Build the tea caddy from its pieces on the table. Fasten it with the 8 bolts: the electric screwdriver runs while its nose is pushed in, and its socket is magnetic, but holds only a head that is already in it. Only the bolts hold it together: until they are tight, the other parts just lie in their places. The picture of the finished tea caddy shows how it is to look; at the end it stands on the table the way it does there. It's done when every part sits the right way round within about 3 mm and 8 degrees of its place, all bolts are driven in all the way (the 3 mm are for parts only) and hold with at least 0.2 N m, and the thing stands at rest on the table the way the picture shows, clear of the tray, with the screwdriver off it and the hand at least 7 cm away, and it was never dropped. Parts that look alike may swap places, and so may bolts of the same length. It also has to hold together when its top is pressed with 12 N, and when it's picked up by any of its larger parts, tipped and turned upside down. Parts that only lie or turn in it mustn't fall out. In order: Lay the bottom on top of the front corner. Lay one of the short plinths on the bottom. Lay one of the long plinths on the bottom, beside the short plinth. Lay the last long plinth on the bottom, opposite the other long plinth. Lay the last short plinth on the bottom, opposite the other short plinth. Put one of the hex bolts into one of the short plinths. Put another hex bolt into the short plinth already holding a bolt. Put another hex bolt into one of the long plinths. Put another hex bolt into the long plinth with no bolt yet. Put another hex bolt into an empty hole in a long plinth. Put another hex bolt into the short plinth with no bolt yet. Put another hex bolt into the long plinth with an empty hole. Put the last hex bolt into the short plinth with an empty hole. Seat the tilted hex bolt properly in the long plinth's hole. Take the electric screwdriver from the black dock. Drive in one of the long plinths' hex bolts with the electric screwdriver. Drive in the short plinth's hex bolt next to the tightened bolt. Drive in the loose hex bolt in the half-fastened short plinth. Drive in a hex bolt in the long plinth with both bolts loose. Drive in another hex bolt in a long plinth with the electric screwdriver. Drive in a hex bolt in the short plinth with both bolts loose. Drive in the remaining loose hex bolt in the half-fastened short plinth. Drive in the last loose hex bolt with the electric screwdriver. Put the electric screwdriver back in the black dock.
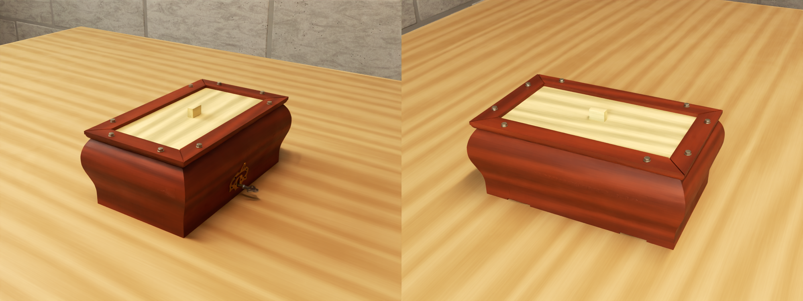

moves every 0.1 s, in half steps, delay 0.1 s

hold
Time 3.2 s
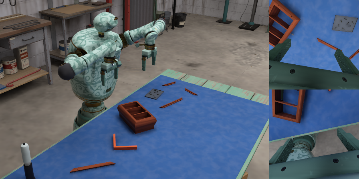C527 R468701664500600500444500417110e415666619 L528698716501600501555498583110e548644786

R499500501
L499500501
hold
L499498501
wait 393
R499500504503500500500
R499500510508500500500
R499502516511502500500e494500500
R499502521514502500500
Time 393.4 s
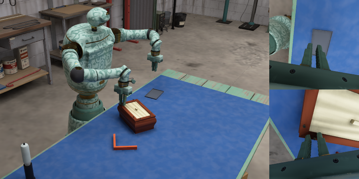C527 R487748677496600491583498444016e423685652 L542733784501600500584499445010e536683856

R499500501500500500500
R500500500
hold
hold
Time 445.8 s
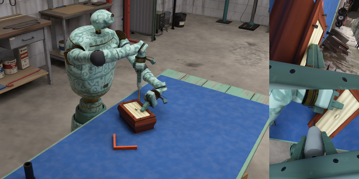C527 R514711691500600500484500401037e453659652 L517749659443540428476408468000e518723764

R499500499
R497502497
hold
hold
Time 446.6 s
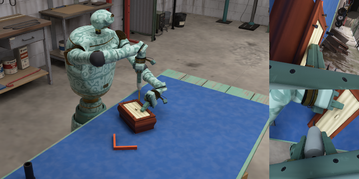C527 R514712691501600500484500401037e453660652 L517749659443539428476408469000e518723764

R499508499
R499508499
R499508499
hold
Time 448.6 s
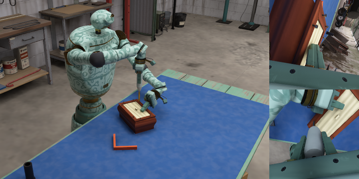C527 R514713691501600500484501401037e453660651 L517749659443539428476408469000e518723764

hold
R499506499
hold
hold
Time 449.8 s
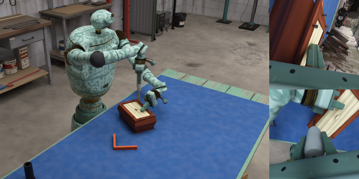C527 R514713691501600500484501401037e453661651 L517749659443539428476408469000e518723764

hold
hold
hold
R499506499
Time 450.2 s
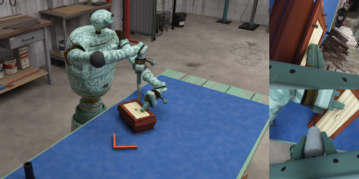C527 R514713691501600500484501401037e453661651 L517749659443539428476408469000e518723764

hold
hold
R499506499
hold
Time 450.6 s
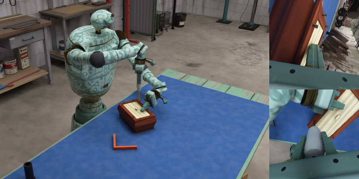C527 R514714691501600500484501401037e453661651 L517749659444539428476408469000e518723764

hold
R499506499
hold
hold
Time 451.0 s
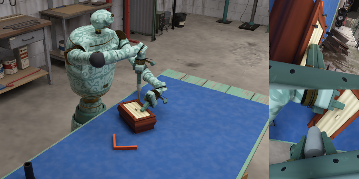C527 R514714691501600501484501401037e453661651 L517749659444539428476408469000e518723764

R499506499
hold
hold
R500506500
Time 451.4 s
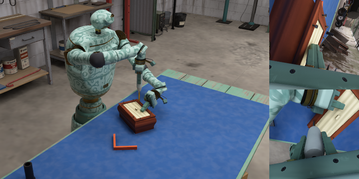C527 R514714691501600501484501401037e453661651 L517749659444539428476408469000e518723764

hold
R499506499
R499506499
hold
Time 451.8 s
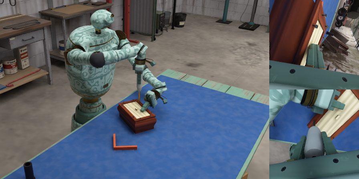C527 R514714691501600500484501401037e453661651 L517749659444539428476408469000e518723764

hold
R499506499
hold
hold
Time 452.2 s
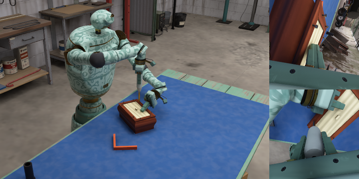C527 R514714691501600501484501401037e453661651 L517749659444539428476408469000e518723764

hold
R499508499
hold
R499506499
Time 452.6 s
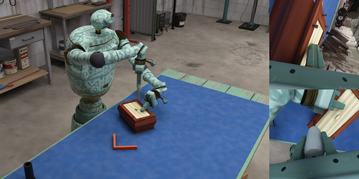C527 R514714691501600500484501401037e453661651 L517749659444539428476408469000e518723764

hold
Re494448514
hold
hold
hold
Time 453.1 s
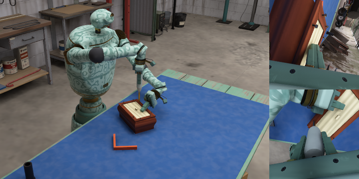C527 R513714691501600501484501401037e452655653 L517749660443540428476408469000e517721764

hold
hold
hold
hold
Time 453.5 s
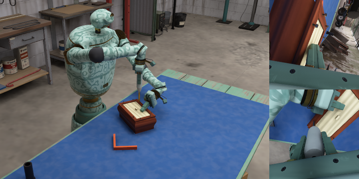C527 R514714691501600500484501401037e452655653 L517749660443539428476408469000e517722764

hold
hold
hold
hold
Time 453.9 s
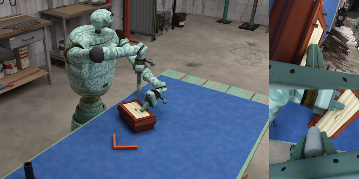C527 R514714691501600500484501401037e452655653 L517749660443539428476408469000e517722764

hold
hold
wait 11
R499498499499494501500
R499490499499490501500
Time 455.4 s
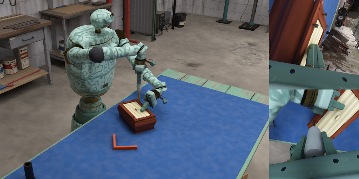C527 R514714691501600500484501401037e452655653 L517749660443539428476408469000e517722764

R497480500499492501500
R494468500
R483468506499502501500
R472482512500504500500
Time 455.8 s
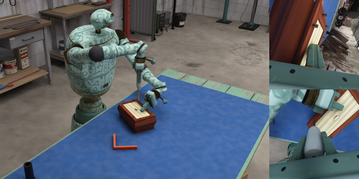C527 R513710691500600500489500401037e451652653 L517749659443539428476408469000e517722764

R468494510500506500500
R470498510501506501500
R480500509501504501500
R490502504
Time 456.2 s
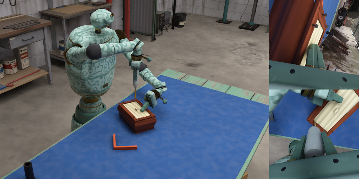C527 R507708693500600500485500401037e448650652 L517749659443539428476408469000e517722764

R496502501
hold
hold
R500498500
hold
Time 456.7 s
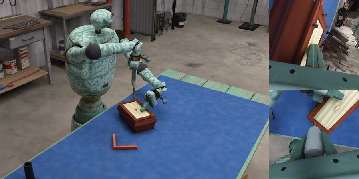C527 R505709694500600500484500401037e447650652 L517749659443539428476408469000e517722764

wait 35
R499498501
R496500501
R493500501
R492500503
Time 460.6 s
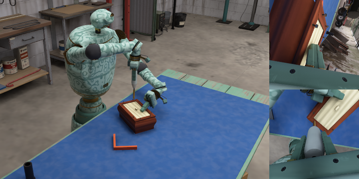C527 R505710694500600500484500401037e447650652 L517749659443539428476408469000e517722764

R493500504
R494502503
R497502500
R500504500
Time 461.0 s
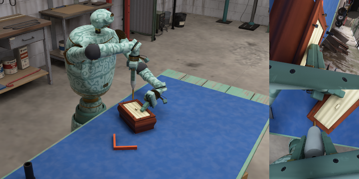C527 R504710695500600500484500401037e446650651 L517749659443539428476408469000e517722764

R501502499
R501500499
R500500497
hold
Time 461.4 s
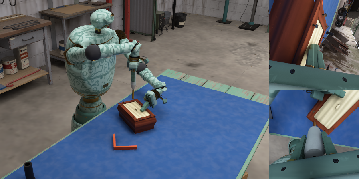C527 R504711694500600500484500401037e447650651 L517749659443539428476408469000e517722764

R501502499
hold
R500504500
R499506499
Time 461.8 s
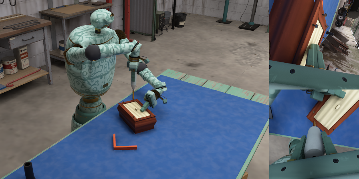C527 R504711694500600501484501401037e447651651 L517749659443539428476408469000e517722764

R499508499
R500508500
R500510500
R500510500
